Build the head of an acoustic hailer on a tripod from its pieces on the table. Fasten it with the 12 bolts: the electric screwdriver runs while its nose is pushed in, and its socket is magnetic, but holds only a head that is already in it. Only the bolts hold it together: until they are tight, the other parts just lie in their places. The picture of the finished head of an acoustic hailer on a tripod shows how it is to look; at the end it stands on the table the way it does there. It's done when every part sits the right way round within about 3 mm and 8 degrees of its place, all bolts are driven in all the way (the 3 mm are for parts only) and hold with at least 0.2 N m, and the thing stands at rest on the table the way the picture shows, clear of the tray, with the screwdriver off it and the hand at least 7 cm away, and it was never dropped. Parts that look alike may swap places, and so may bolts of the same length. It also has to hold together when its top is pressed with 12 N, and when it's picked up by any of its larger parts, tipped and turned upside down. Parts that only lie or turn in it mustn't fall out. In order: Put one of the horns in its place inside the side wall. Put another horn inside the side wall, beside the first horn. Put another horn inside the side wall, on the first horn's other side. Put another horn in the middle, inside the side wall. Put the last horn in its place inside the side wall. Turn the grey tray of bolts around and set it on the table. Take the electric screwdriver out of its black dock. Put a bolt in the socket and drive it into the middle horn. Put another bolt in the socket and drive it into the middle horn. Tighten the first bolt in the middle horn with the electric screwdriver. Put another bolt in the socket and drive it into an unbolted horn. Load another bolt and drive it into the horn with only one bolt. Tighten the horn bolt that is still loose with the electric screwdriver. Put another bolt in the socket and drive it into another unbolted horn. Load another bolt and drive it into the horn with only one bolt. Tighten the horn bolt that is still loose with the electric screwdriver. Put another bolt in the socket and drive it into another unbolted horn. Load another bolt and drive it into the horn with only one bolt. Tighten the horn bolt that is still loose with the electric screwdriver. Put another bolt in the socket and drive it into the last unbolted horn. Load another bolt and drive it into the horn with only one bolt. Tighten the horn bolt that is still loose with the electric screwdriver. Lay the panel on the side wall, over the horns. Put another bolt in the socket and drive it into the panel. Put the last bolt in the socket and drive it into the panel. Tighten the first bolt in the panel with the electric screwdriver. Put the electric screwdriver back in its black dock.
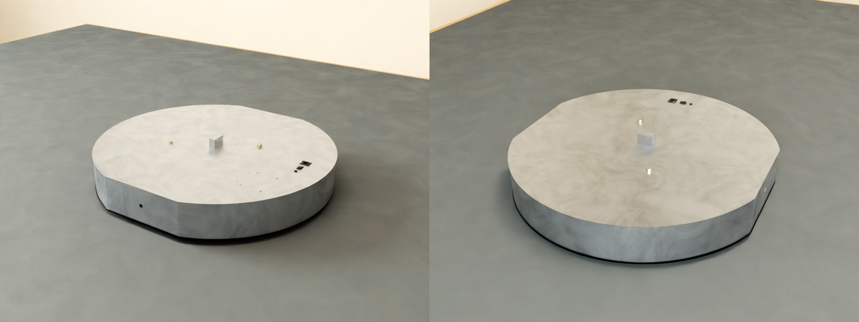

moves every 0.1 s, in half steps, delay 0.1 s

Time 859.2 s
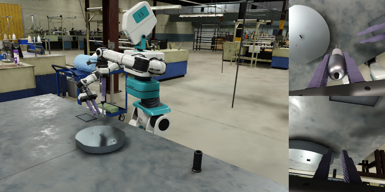C516 R421642640547571448573502568025e399593749 L438602609499600500458500591036e503546568

R437470582533514529500 L536496404
R436470584535516528503 L535496402
R435470587537516527500 L535498402
R437468589539514526504 L536500404
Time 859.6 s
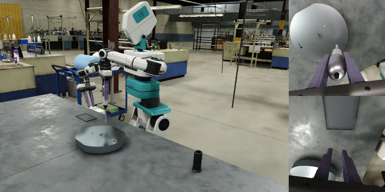C516 R407636659524590464581502559028e395580757 L446602587499600500458500591036e518550563

R437464589540514525500 L534502405e553504494
R438464583539514523500 L532504416
R445466577535512519500 L526510431
R456472563528510516500 L520516451
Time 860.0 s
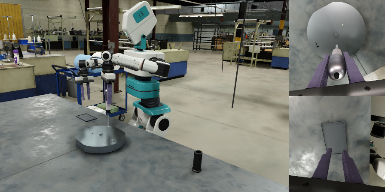C516 R394628677505599489586501551029e393569759 L453604568499600500458500591036e528551562

R470482543521508511504 L510516471
R483490526513504506500 L503512486
R493496511507502503497 L500506496
R499498503503500501500 L500500500
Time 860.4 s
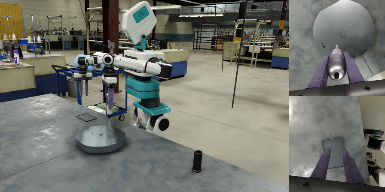C516 R390626683499600499588501547030e393566759 L454607564499600499458501591036e530553562

hold
R500500500
hold
hold
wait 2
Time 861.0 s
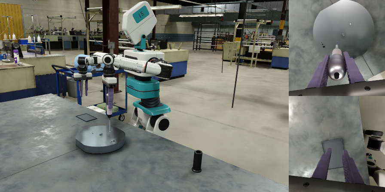C516 R390626683499600500588501547030e393566758 L454607564499600499458501591036e530553562

hold
hold
hold
hold
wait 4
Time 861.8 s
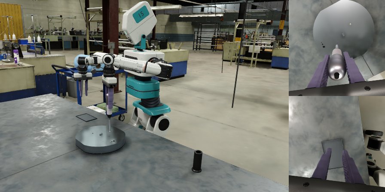C516 R390626683499600500588501547030e393566758 L454607564499600499458500591036e530553562

hold
hold
hold
hold
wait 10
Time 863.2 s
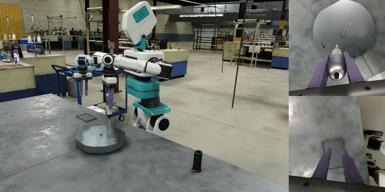C516 R390626683499600500588501547030e393566758 L454607564499600499458500591036e530553562

hold
hold
hold
hold
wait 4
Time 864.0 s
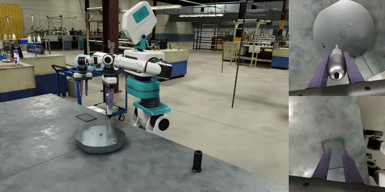C516 R390626683499600500588501547030e393566758 L454607564499600499458500591036e530553562

hold
hold
hold
hold
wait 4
